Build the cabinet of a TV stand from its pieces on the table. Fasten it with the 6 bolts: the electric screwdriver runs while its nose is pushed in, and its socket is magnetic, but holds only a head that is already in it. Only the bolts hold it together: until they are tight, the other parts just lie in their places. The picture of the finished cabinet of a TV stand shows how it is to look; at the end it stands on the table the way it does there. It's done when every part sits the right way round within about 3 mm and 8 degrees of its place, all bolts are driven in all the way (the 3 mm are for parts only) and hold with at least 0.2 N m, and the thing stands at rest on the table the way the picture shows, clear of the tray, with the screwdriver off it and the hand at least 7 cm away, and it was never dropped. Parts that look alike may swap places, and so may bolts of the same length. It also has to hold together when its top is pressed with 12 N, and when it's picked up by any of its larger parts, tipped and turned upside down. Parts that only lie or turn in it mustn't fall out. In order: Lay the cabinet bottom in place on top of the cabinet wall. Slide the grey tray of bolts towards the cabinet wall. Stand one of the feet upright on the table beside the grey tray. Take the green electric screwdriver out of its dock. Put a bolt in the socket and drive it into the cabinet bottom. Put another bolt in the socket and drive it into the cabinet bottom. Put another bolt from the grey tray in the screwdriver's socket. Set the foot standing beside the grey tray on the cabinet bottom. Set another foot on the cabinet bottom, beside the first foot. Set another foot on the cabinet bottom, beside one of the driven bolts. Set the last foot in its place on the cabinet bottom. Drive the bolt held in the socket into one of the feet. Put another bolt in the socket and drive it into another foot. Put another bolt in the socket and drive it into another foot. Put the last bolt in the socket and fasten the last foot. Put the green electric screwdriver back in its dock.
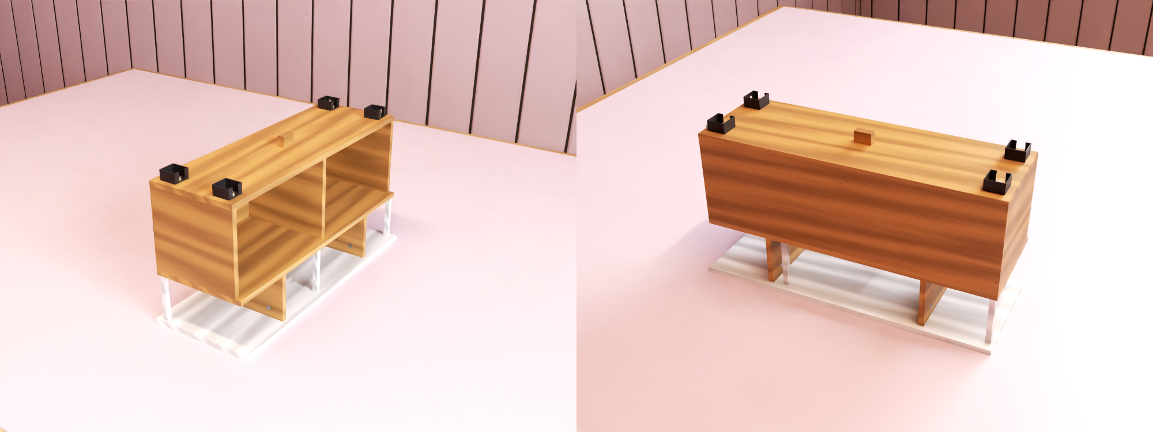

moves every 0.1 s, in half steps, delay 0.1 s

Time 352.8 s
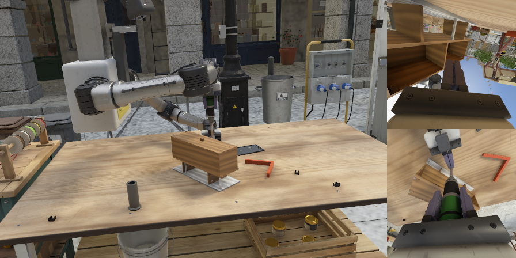C518 R512587602501600500600499496033e498542521 L513633601502516401600500502002e453614703

hold
hold
hold
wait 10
R500500500500494500500
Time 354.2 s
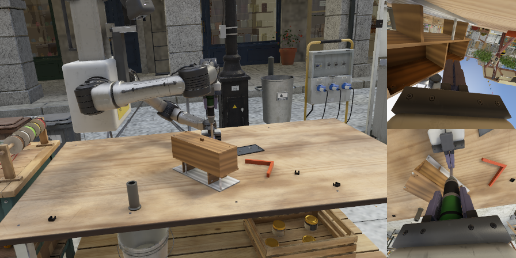C518 R512587602500600500600500506033e498543521 L513633601502516401600500502002e453614703

R500500500500478500500
R501500501500466500500e500498503
R501500501499462501500 L500498500e503496503
R501498501499462501500
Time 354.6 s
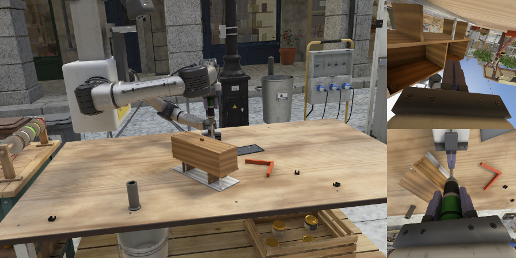C518 R512588602500600500597500523033e498543521 L513633601502516401600500502002e453614703

R500498500500462500500
R500500500500468500500
hold
R500498500500496500500
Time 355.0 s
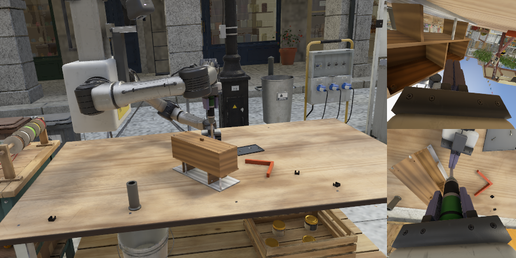C518 R512588602500600500589500546033e498544521 L513633601502516401600500502001e454613703

hold
hold
hold
hold
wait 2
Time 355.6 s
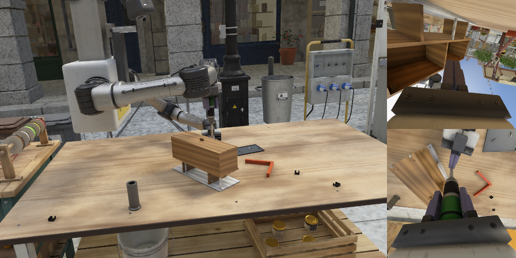C518 R512588602500600500589500546033e498544521 L513633601502516401600500502001e454613703

hold
hold
hold
hold
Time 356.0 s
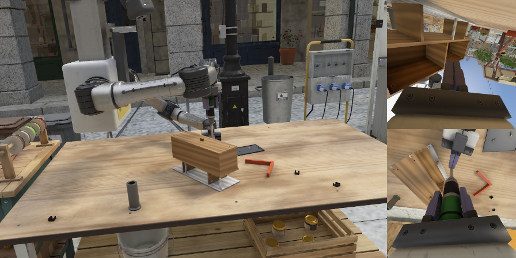C518 R512588602500600500589500546033e498544521 L513633601502516401600500502001e454613703

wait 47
L500500500500500500514
L500500500500500500508
hold
hold
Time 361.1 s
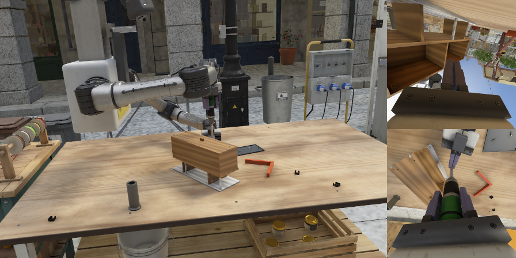C518 R512588602500600500589500546033e498544521 L513633601502516401600500502002e454613703

hold
hold
hold
R500490500 L500500508
R501478499 L500496523
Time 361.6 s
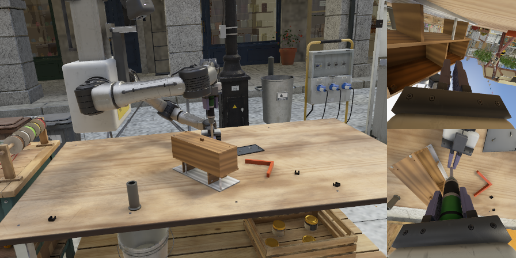C518 R512588602500600500589500546033e498544521 L513633601502516401600500502009e454613703

R501454501 L499490538504500501500
R501432501 L497486550511500500500
R501416501e493450504 L496476565525500499500
R501410501 L493466579541500501500
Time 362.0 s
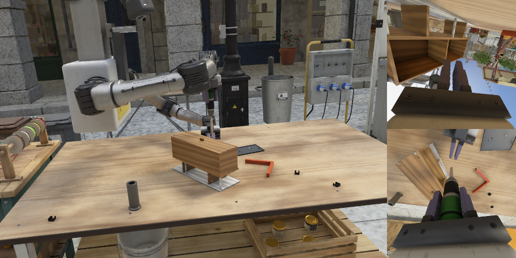C518 R512577602500600500589500546033e497540522 L512631609503521402600500503009e452609709

R500422503 L492456589555498500500
R501442501 L489454595561498500500
R500468500 L488452596559500502500
R499486499 L487452595561500503500
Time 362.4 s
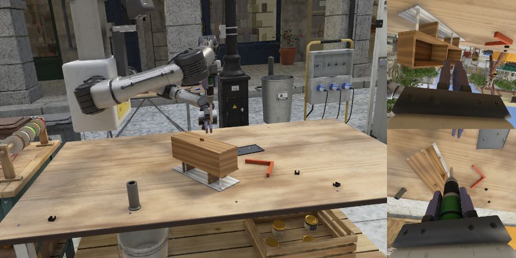C518 R513563602500600500589500546033e496531523 L510622628503557418600499504009e452587723

L488448596561500503500
L489446598559500502500
L488446599559500502500
L487446598561500503500
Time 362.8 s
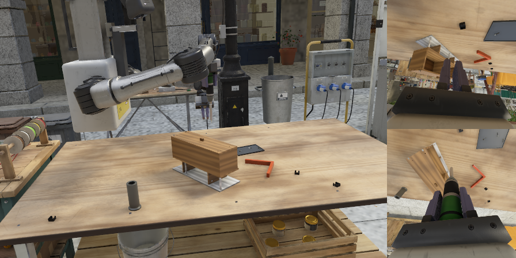C518 R512562602500600500589500546033e495530523 L507611649503586449600499504009e448570730

L487446595558500503500
L488446594555500503500
L489454578547500503500
L491466558534500502500
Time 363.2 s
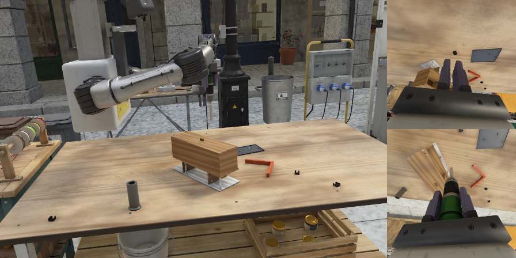C518 R512562602500600500589500546033e495530523 L504600669501599486600499505009e446561733

L495480531518502501500
L499492513507502501500
hold
hold
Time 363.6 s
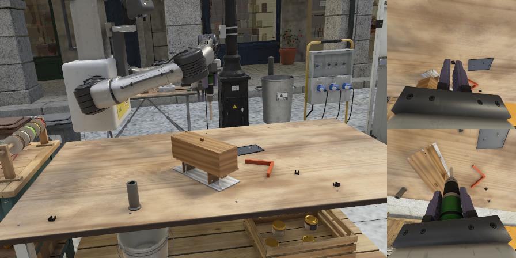C518 R512562602500600500589500546033e495530523 L503596675501600498600500505009e445559733

hold
hold
B500498499
B501493497
R501498499 B502486494
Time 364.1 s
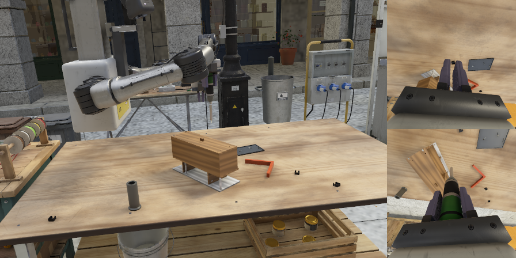C518 R512562602500600500589500546033e495530523 L503596675500600498600500504009e445559733

B503478491
B503470487
B504463484
B506456481
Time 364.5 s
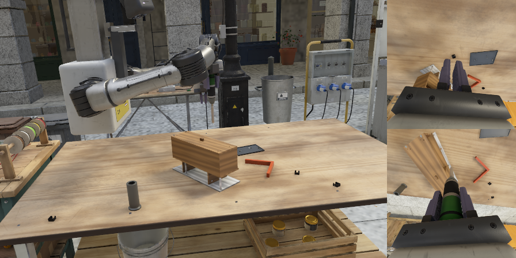C518 R514562588500600500590500543033e495530512 L506596661500600498600500501009e450559723

B508450478
B510445476
B511441474
B513436473
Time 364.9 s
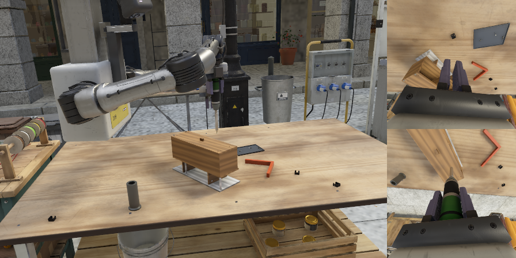C518 R517562559500600500593500537033e492530486 L514596632500600498600500495009e461559699

B515433471
B517430470
B519429469
B521429468
